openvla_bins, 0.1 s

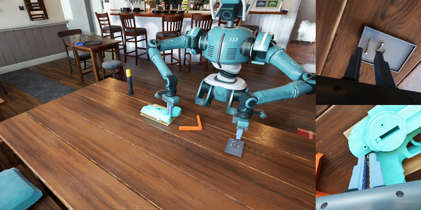R 75 45 1141, 1 87 50, -56 -41 72, 6. L 417 155 948, 2 86 52, -37 49 -79, 22. Base. Camera 1443, -3 -86 -51

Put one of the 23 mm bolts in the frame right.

128 129 129 128 128 128 1 128 128 128 128 128 128 50 128 128 128
